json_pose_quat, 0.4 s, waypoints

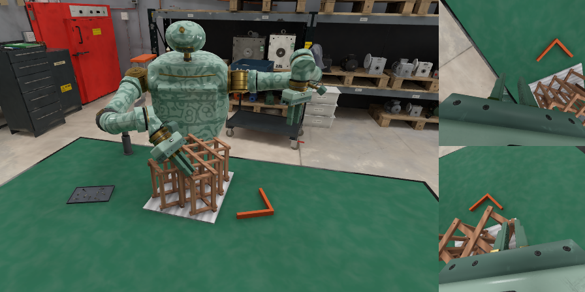R 656 48 189, 28 65 -71, 91 -40 0, 13. L 441 419 274, 0 0 -100, 56 -83 0, 26. Base. Camera 1320 127 628, -88 2 -47, 1 100 2
{"right": {"position": [0.656, 0.048, 0.189], "rotation": [0.209, -0.775, -0.504, -0.319], "gripper": 0.013}, "left": {"position": [0.441, 0.419, 0.274], "rotation": [0.001, -0.955, -0.296, -0.001], "gripper": 0.026}, "base": [0.000, 0.000, 0.000]}

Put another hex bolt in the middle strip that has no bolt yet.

{"right": {"position": [0.654, 0.047, 0.194], "rotation": [0.209, -0.774, -0.504, -0.320]}, "left": {"position": [0.440, 0.419, 0.274]}}
